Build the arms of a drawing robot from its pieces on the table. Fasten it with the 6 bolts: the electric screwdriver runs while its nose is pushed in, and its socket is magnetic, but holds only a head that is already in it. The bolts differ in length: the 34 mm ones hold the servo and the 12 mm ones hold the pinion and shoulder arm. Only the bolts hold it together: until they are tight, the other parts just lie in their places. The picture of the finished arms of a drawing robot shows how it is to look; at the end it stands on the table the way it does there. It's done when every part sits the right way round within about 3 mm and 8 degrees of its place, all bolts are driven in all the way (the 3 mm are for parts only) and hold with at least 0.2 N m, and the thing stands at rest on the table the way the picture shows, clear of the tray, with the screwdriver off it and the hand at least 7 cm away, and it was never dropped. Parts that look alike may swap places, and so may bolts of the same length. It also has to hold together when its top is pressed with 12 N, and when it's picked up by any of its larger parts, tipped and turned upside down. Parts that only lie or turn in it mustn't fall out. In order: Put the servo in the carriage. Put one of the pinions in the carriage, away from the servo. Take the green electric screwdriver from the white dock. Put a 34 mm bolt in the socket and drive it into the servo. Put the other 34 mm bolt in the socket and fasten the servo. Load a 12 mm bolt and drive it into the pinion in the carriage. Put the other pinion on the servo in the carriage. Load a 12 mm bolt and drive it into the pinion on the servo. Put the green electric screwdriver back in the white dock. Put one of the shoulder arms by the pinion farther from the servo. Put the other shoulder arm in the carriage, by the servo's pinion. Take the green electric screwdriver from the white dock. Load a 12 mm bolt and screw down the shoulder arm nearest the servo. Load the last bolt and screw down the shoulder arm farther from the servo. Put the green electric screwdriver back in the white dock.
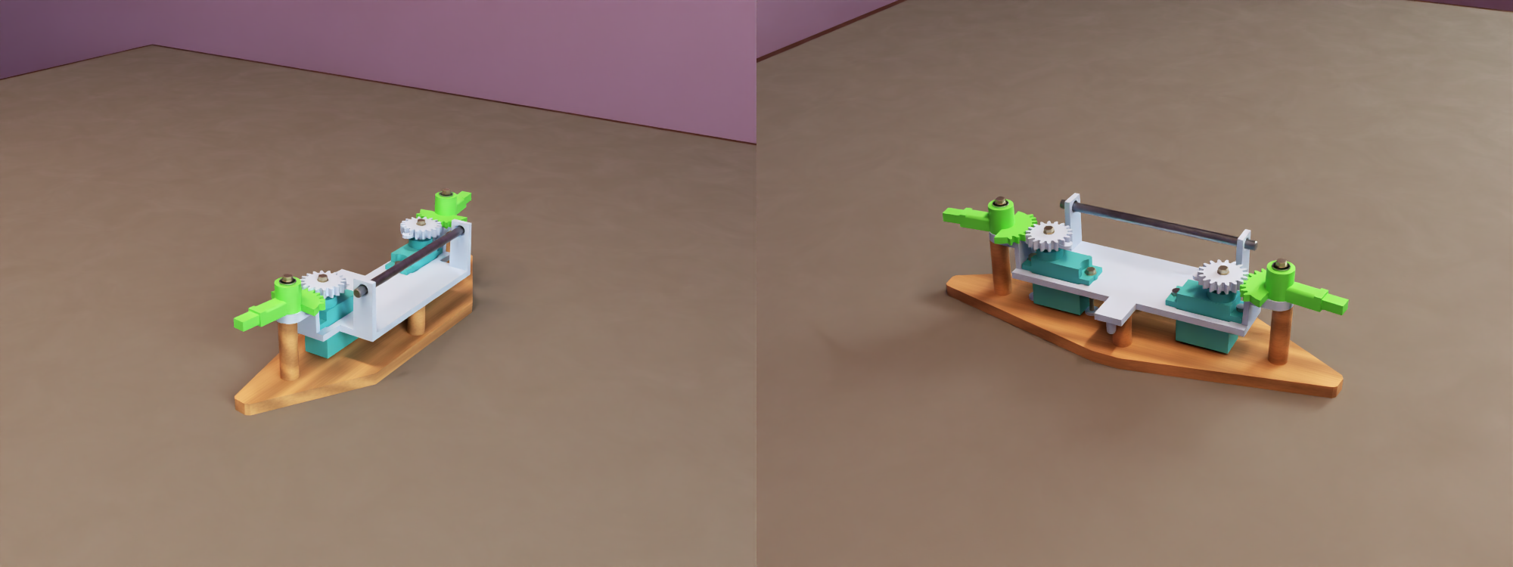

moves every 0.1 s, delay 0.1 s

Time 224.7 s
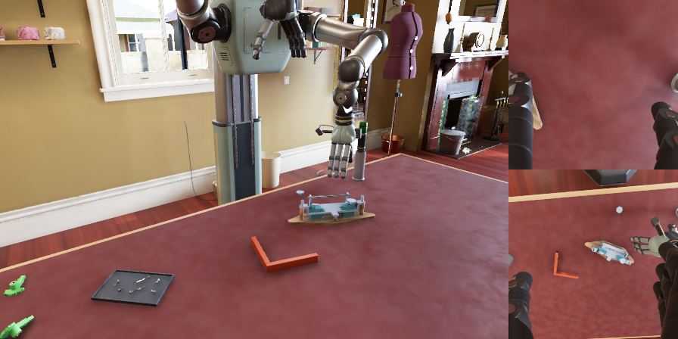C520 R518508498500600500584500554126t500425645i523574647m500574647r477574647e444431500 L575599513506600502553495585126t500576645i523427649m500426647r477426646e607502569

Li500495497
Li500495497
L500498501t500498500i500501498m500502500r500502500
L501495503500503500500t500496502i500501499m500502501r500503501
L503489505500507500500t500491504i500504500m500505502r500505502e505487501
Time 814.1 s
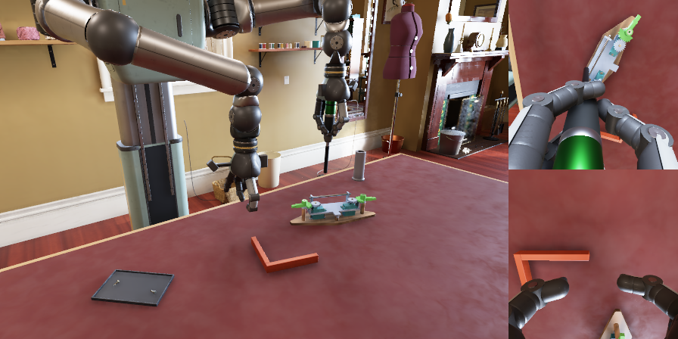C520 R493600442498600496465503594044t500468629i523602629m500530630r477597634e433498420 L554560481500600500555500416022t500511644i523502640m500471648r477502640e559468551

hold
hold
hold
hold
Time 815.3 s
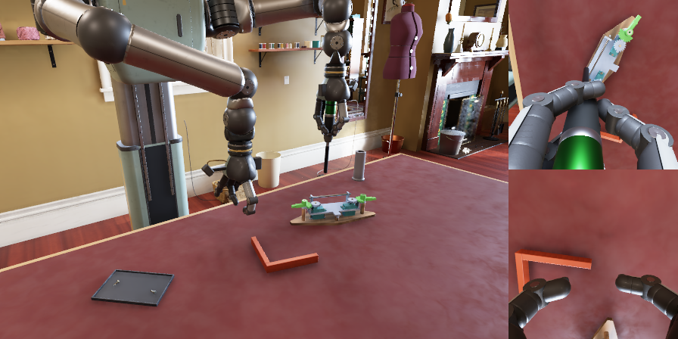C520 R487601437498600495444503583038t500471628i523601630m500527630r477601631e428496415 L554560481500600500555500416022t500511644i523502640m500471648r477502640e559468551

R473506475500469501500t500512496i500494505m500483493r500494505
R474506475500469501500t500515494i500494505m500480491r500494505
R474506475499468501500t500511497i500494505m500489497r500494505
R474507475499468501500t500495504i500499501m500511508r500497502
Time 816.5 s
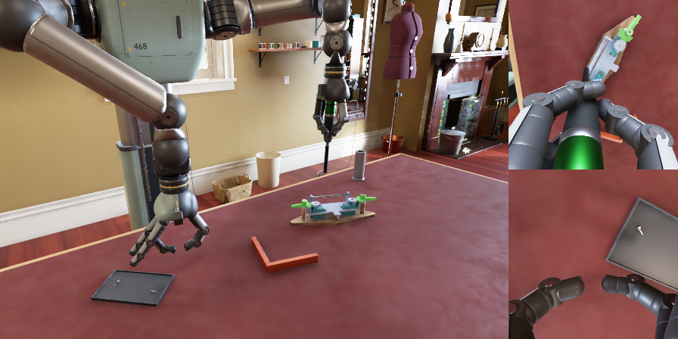C520 R454611404500600492411497454015t500482629i523599632m500515631r477601630e397491399 L554560481500600500555500416022t500511644i523502640m500471648r477502640e559468551

R474510476499469502500t500504498i500500499m500493497r500498502e473511495
R477511478499472501500t500501500i500504496m500500501r500501499
R481512482499477501500i500503498m500502502e486505498
R487510487499484501500i500505495
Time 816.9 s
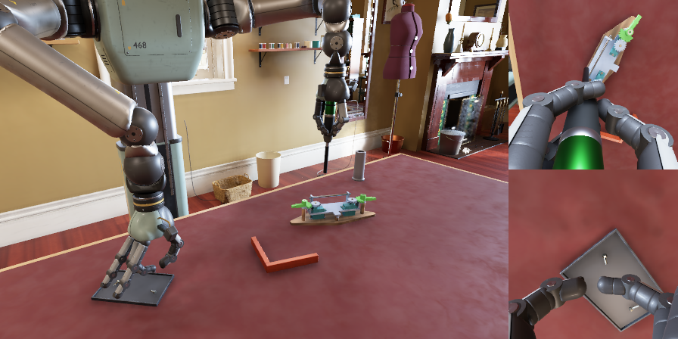C520 R444616394501600491439494421012t500484629i523600632m500514631r477601631e388494397 L554560481500600500555500416022t500511644i523502640m500471648r477502640e559468551

R491511493499490501500r500502498
R496509498m500501500
R498506500
hold
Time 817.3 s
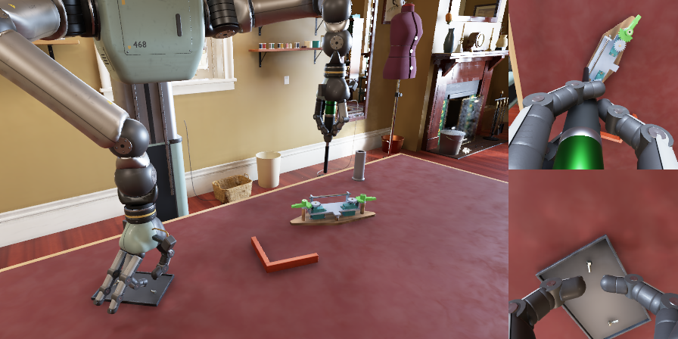C520 R442620393501600491444493417013t500484629i523602629m500515631r477601631e387496397 L554560481500600500555500416022t500511644i523502640m500471648r477502640e559468551

Lt500477488
hold
hold
Li500501500m500535487
Lt500477487
hold
hold
hold
hold
hold
hold
hold
hold
hold
hold
hold
hold
hold
hold
hold
hold
hold
hold
hold
hold
hold
hold
hold
hold
hold
hold
hold
hold
hold
hold
hold
hold
hold
hold
hold
hold
hold
hold
hold
hold
hold
hold
hold
hold
hold
Lm500536487
hold
hold
hold
hold
hold
hold
hold
hold
Lt500477488
hold
hold
hold
Lt500477487r500501500
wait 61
Lt500477488
hold
hold
Li500501500
hold
Lm500537486
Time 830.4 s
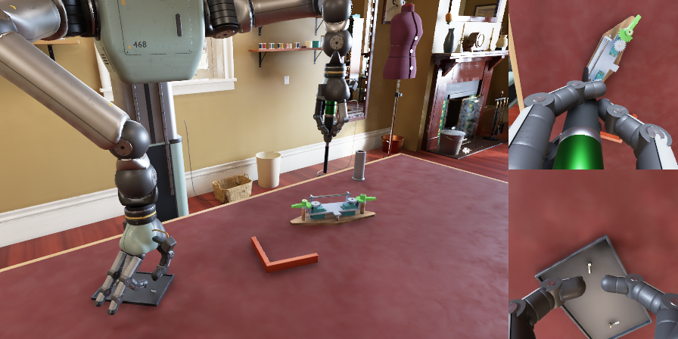C520 R442620393501600491444493417014t500484629i523602629m500515631r477601631e387496397 L554560481500600500555500416022t500510644i523504640m500470648r477503640e559468551

Lt500477487
hold
hold
hold
hold
hold
hold
hold
hold
hold
hold
hold
hold
hold
hold
hold
hold
hold
hold
hold
hold
hold
hold
hold
hold
hold
hold
hold
hold
hold
hold
hold
hold
hold
hold
hold
hold
hold
hold
hold
hold
hold
hold
hold
hold
hold
hold
hold
hold
hold
hold
hold
hold
hold
hold
hold
hold
hold
hold
hold
hold
hold
hold
hold
hold
hold
hold
hold
hold
hold
hold
hold
hold
hold
hold
hold
hold
hold
hold
hold
hold
hold
hold
hold
hold
hold
hold
hold
hold
hold
hold
hold
hold
hold
hold
hold
hold
hold
hold
hold
hold
hold
hold
hold
hold
hold
hold
hold
hold
hold
hold
hold
hold
hold
hold
hold
hold
hold
hold
hold
hold
hold
hold
hold
hold
hold
hold
hold
hold
hold
hold
hold
hold
hold
hold
hold
hold
hold
hold
hold
hold
hold
hold
Lt500477488
hold
hold
hold
hold
hold
hold
hold
hold
hold
hold
hold
hold
hold
hold
hold
hold
hold
hold
hold
hold
hold
hold
Lt500477487
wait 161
R499497501
R499494501
R500493500
R500495500500501500500
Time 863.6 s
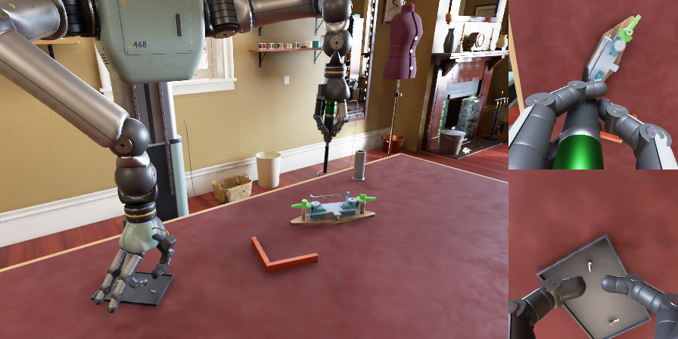C520 R443618393501600491444493417014t500484629i523602629m500515631r477601631e387495397 L554560481500600500555500416022t500510644i523504640m500470648r477503640e559468551

R500499501
R500502501500501500500
R499504501
R499505501
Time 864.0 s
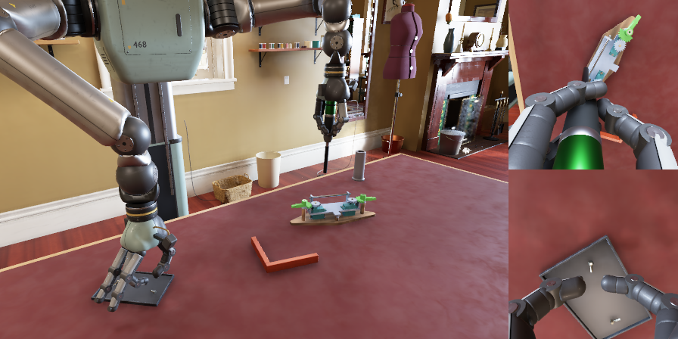C520 R443619393501600491443493418014t500484629i523602629m500515631r477601631e388495397 L554560481500600500555500416022t500510644i523504640m500470648r477503640e559468551

hold
hold
hold
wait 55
R498502500
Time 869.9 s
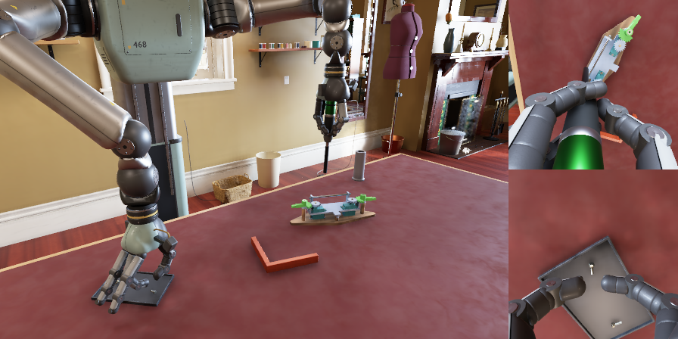C520 R443620393501600491443493418014t500484629i523602629m500515631r477601631e388496398 L554560481500600500555500416022t500510644i523504640m500470648r477503640e559468551

R498505500t500501500m500499500r500502498
R498509501
R498512502
R498512502500499499500
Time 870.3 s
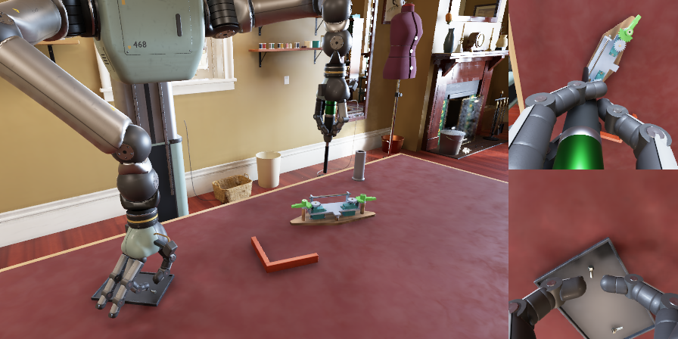C520 R443624394501600491443493418012t500484629i523602629m500514631r477601631e389499398 L554560481500600500555500416022t500510644i523504640m500470648r477503640e559468551

R499510500
R499507500
R499504501
Rr500503497
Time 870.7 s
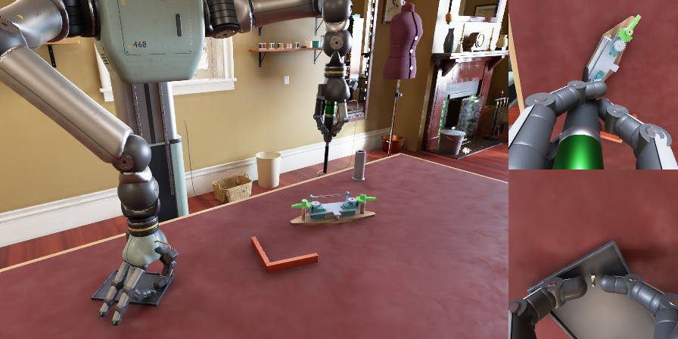C520 R443627394502600491444494418011t500485628i523602629m500514631r477601631e389501399 L554560481500600500555500416022t500510644i523504640m500470648r477503640e559468551

hold
Rt500499502
hold
Rt500498502
Rm500499500
Rt500498503
hold
Rt500497503
R498502500
Rt500497503
Rm500501500
hold
Rt500496503
Rt500496504
hold
R498500500
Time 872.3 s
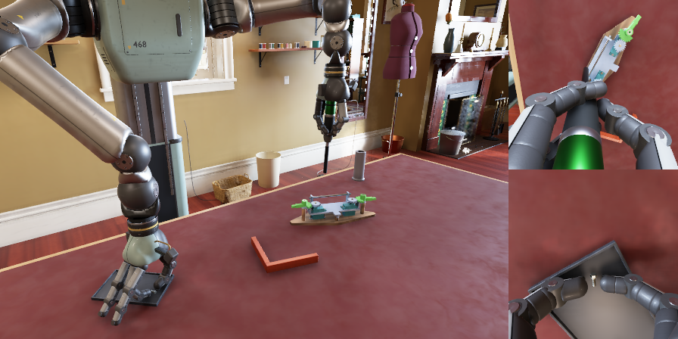C520 R443627394502600491444494418011t500485628i523602629m500514631r477601631e389501399 L554560481500600500555500416022t500510644i523504640m500470648r477503640e559468551

R498498500t500496504
Rt500496503
R497499501
R497500502
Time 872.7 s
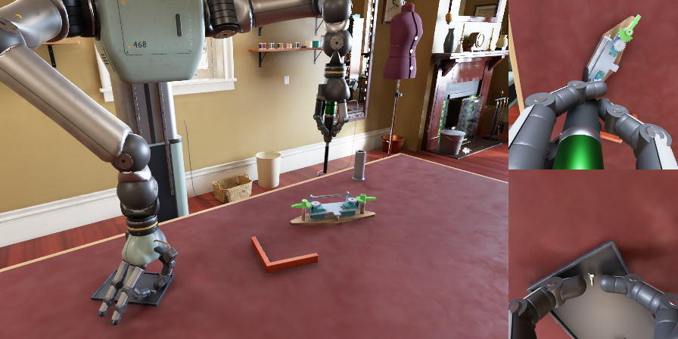C520 R442626393502600491444494418013t500484630i523602629m500514631r477601631e388500399 L554560481500600500555500416022t500510644i523504640m500470648r477503640e559468551

R498502501
R499505501t500498501
R499507501t500498501
R498507501t500499501m500499500r500502498
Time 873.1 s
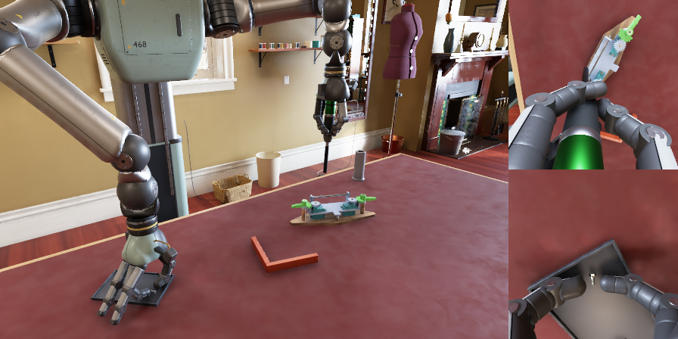C520 R443627394502600491444494418012t500485628i523602629m500514631r477601631e389501399 L554560481500600500555500416022t500510644i523504640m500470648r477503640e559468551

Rt500498501
Rt500501500i500500501m500495498r500501499
Rt500504499i500497503m500491496r500498502
R497505499t500505498i500494505m500489494r500495504
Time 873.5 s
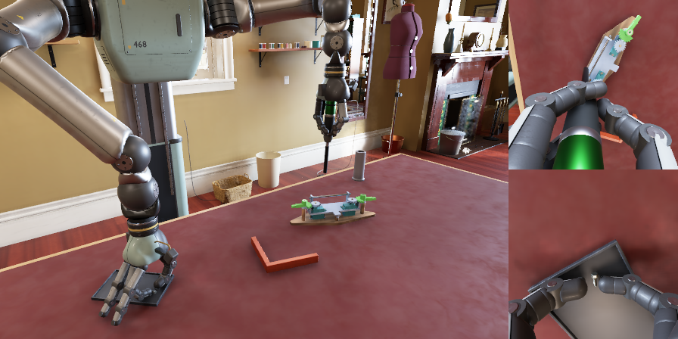C520 R443627394502600491444494418005t500486626i523602629m500510628r477599632e389501399 L554560481500600500555500416022t500510644i523504640m500470648r477503640e559468551

Rt500505500i500494505r500493505
Rt500504501i500494505m500494498r500493505
Ri500494505m500496500r500493505
Rt500504501i500493505m500495499
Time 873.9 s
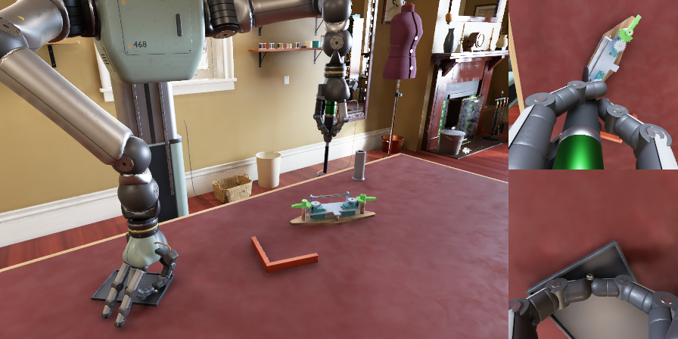C520 R443628394502600491444494418000t500490625i523595636m500505627r477595636e389501399 L554560481500600500555500416022t500510644i523504640m500470648r477503640e559468551

Rt500503501i500493504m500496499r500493504
Rt500500502m500499501r500495503
Rm500499500r500496502
Ri500499500r500496503
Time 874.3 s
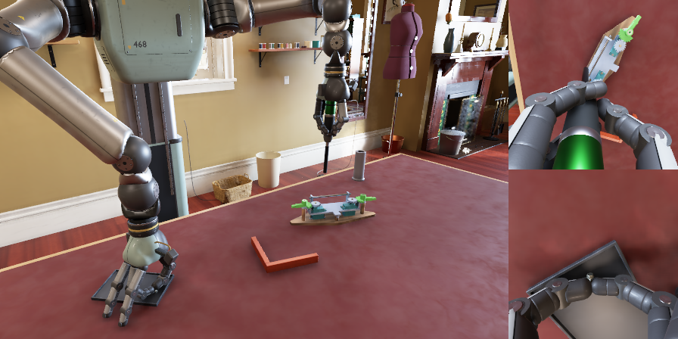C520 R443627394502600490444493418000t500490626i523589639m500506628r477593637e389501399 L554560481500600500555500416022t500510644i523504640m500470648r477503640e559468551

Rt500502501m500497499
Ri500499501m500496499r500495503
R497502500t500503501i500498502m500495498r500496503
R497501500t500503500i500497502m500494497r500495503
R497497500t500504499i500496502m500493496r500494504
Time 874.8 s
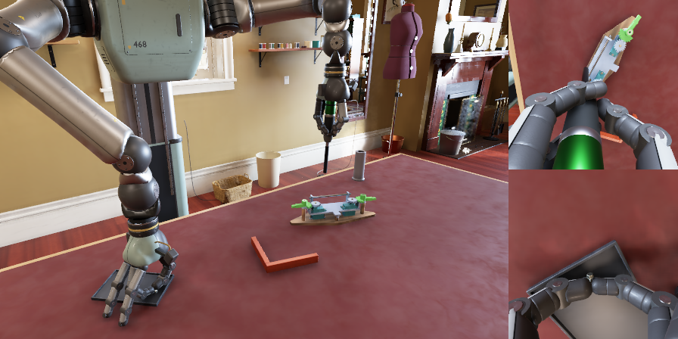C520 R443627394502600490444493418000t500490626i523588640m500505628r477592637e389501399 L554560481500600500555500416022t500510644i523504640m500470648r477503640e559468551

R497493500t500505499i500495503m500492496r500495503
R498487501t500505498i500495503m500491495r500494503
R499482501t500506497i500496502m500490494r500495503
R499484500t500507497i500496502m500489493r500494503
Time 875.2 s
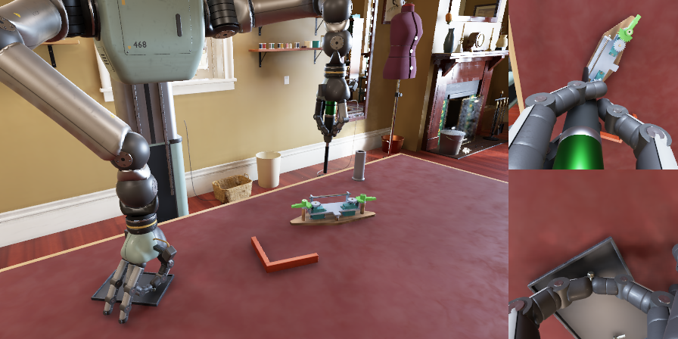C520 R442622394502600491444493418000t500491627i523582643m500505629r477585642e387498398 L554560481500600500555500416022t500510644i523504640m500470648r477503640e559468551

R499489500i500496502r500494503
R498495501
R499498501r500496502
R499499500t500506496
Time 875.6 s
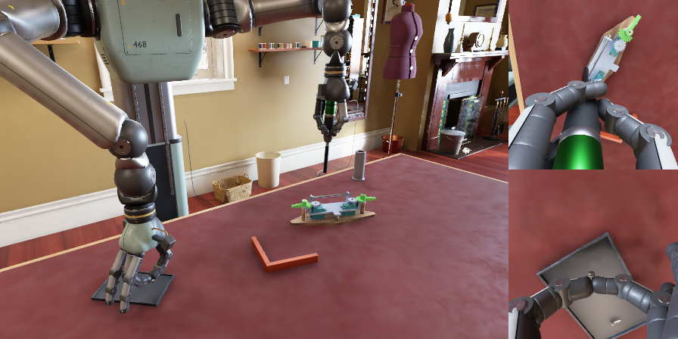C520 R442620394502600491444493418000t500492628i523579645m500506630r477580644e386496397 L554560481500600500555500416022t500510644i523504640m500470648r477503640e559468551

Ri500499500
Rt500504497m500491494
Rt500502499i500503499m500495497r500503498
Rt500501499i500508496m500496497r500508496
Ri500510495r500510495
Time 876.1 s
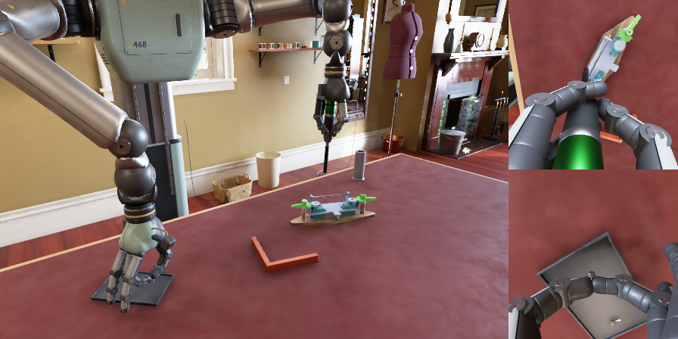C520 R442620394502600491444493418000t500492628i523580644m500505630r477579644e386496397 L554560481500600500555500416022t500510644i523504640m500470648r477503640e559468551

Rt500502499i500509495m500495497r500509495
Rr500506496
Ri500504497r500504497
Rr500503498
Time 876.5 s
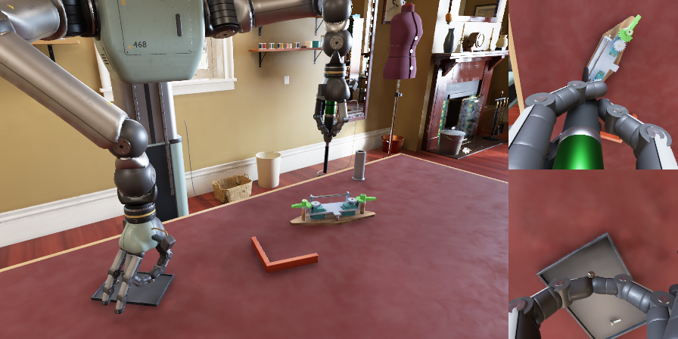C520 R442620394502600491444493418000t500492628i523590639m500505630r477590639e386496397 L554560481500600500555500416022t500510644i523504640m500470648r477503640e559468551

hold
hold
Ri500501500
hold
hold
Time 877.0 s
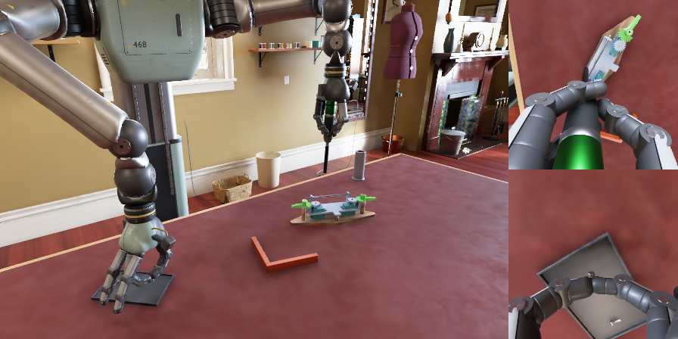C520 R442620394502600491444493418000t500492628i523592637m500505629r477592637e386496397 L554560481500600500555500416022t500510644i523504640m500470648r477503640e559468551

hold
hold
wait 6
R499499500500503500500
R500498500500507500500
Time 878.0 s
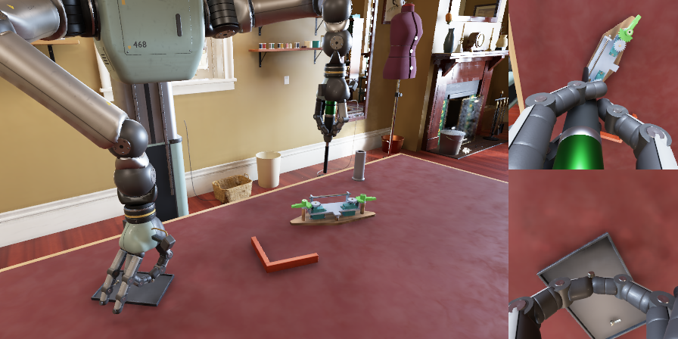C520 R442620394502600491442493419000t500492628i523592638m500505629r477592637e386496397 L554560481500600500555500416022t500510644i523504640m500470648r477503640e559468551

R500497500501513499500
R499496500502520498500i500500499
R499494500502527498500
R499493499503533498500
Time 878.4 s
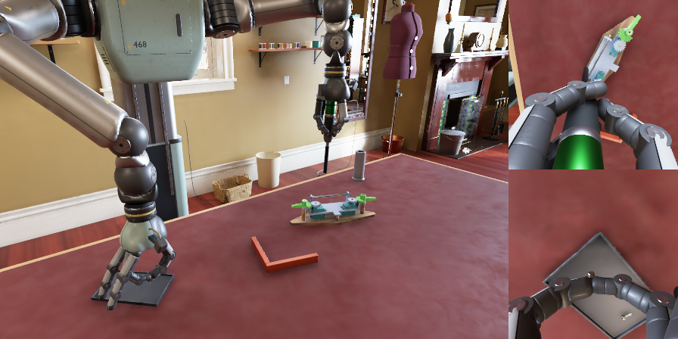C520 R442618394501600492421496438000t500492628i523591637m500505629r477592637e385497397 L554560481500600500555500416022t500510644i523504640m500470648r477503640e559468551

R499493499503537497500i500501500
R499493500503538497500
R500493500504538498500 L495499499499500500500
R500492500504538498500 L490500496498501501500
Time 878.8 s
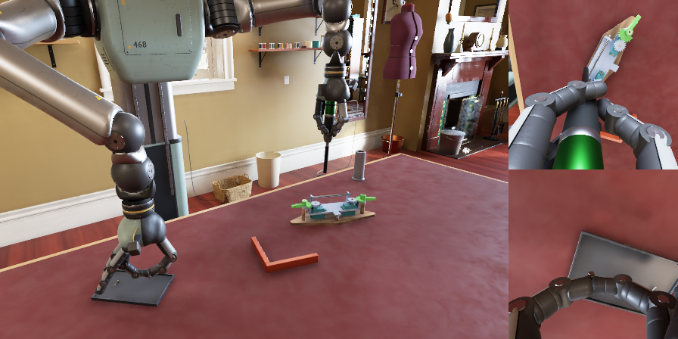C520 R443615393502600497400502498000t500492628i523593637m500505629r477592637e380500398 L553561480499600499554500416022t500510644i523504640m500470648r477503640e559468551

R499493501503538498500 L483502492495502501500
R499494500503538499500 L475505488492502501500
R499495500504538500500e498504501 L468508486491503502500t500476487
R499494500505539500500 L463510483489504503500
